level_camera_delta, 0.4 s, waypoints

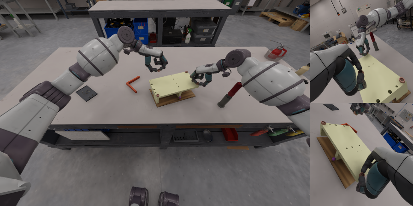R 293 495 523, -1 100 0, -76 -1 65, 4, tips 24 41 133, 27 74 134, 9 56 79. L 26 405 546, 30 95 -13, -95 28 -12, 4, tips 24 -41 133, 27 -74 135, 9 -56 79. Base. Head 8 54. Camera 598, 0 81 59, 100 0 0

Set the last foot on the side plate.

R500499500500500500496t501505498i501495498m500500500 L455545519515515527497t500495498i500505498m500500500 B500500500 E499500
